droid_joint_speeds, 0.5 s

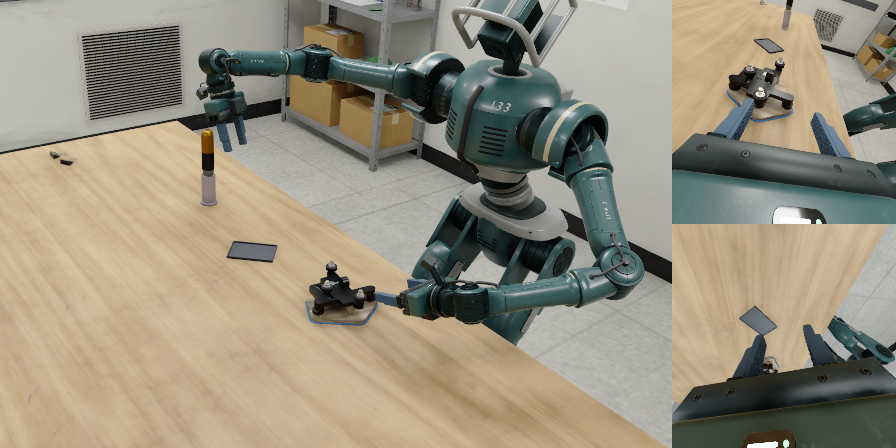R joints 92 60 -83 60 -77 104 -109, 497 -450 225, -10 28 -95, -92 -38 -1, 53. L joints 39 50 -52 87 -51 62 -85, 462 140 98, 0 -93 -37, -100 0 0, 80. Torso joints 357. Base. Camera 1401 1041 948, -57 -67 -48, -78 62 6

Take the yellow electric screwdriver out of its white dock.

[0.20, 0.00, -0.06, -0.38, -0.50, -0.02, -0.67, 0.44, 0.00, 0.00, 0.00, 0.00, 0.00, 0.00, 0.00, 0.27, 0.000, 0.000, 0.000, 0.000]
